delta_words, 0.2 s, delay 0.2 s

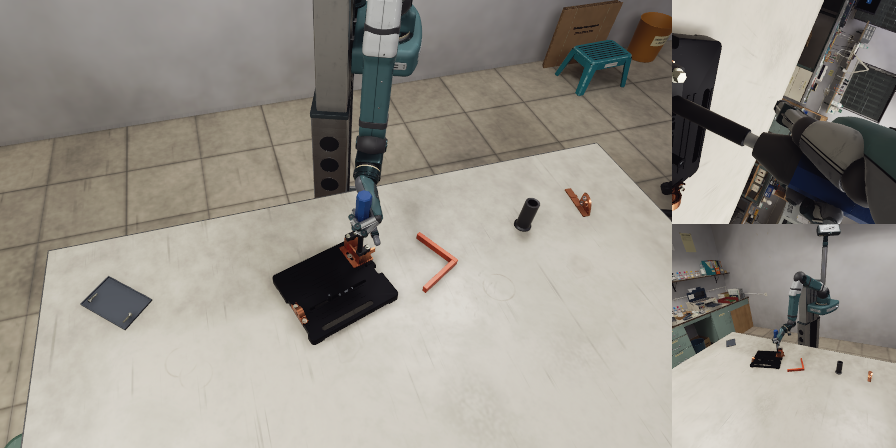R 27 865 698, -69 40 -60, 66 2 -75, 0, tips 65 96 79, 21 36 84, 4 27 65. Base. Camera 1047, 0 76 65, 100 0 0

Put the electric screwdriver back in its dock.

R left 1 up 3 away 1 tipaway 0t499500501i500500490m501506493 B500500500
